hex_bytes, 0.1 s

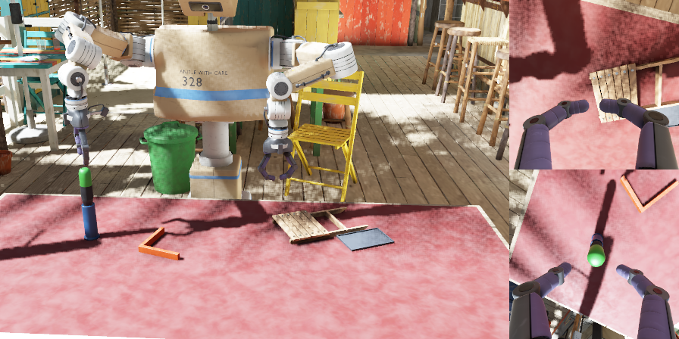R -499 558 1494, -1 100 5, 45 5 -89, 64, tips 0 -41 146, 0 40 147. L 75 676 1590, 0 100 0, 98 0 18, 12, tips 0 15 130, 0 -14 130. Base. Camera 828, 0 37 93, 100 0 0

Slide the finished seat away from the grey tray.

8008008008008008007DA8008008008008008007FA805804800800800DD38008327FF8007CF7FF800800800
